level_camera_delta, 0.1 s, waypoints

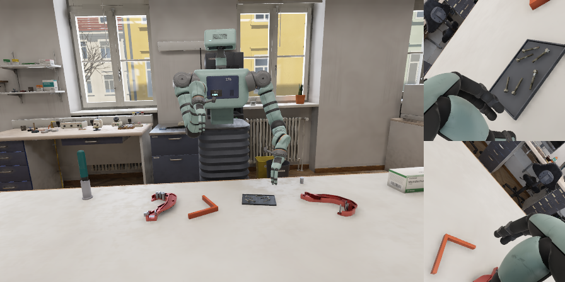R -50 195 1131, 0 100 0, 5 0 -100, 81, tips 13 -10 103, 18 89 104, 3 89 105. L 281 451 1102, -2 100 -1, 35 2 94, 24, tips 13 -21 104, 18 -57 105, 4 -58 106. Base. Camera 515, -1 22 98, 100 3 0

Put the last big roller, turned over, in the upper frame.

R500500500 L502494502500500500505t500503500i500497500m500497500 B500500500
